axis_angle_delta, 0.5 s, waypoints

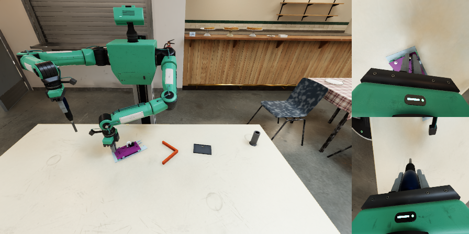R 568 -281 1059, -1 3 -100, 93 38 0, 37. L 605 -63 793, 0 0 -100, -100 2 0, 8. Base. Camera 1297 309 1510, -83 0 -56, -1 100 1

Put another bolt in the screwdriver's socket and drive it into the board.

right position: 0.0 0.0 0.1; gripper: 0.0
left position: -0.5 0.1 0.0; rotation: 0.00 0.01 -1.00 19.1; gripper: 0.0
base: 0.0 0.0 0.0
